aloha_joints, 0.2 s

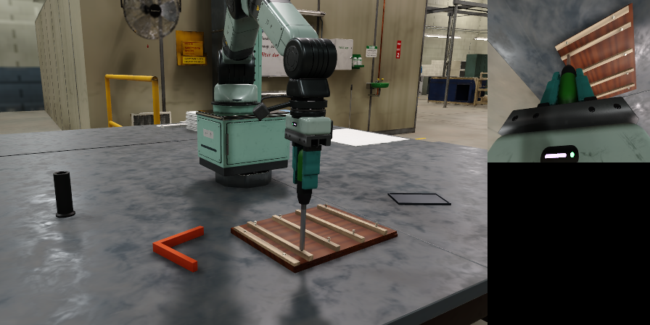R joints 25 57 17 70 -17 55 -84, 585 -198 169, 0 0 -100, -98 21 0, 29. Camera 1164 -663 371, -85 48 -22, 50 87 0
[0.441, 1.001, 0.300, 1.216, -0.305, 0.969, -1.459, 0.31]

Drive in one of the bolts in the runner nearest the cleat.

[0.441, 1.004, 0.299, 1.222, -0.306, 0.958, -1.458, 0.00]
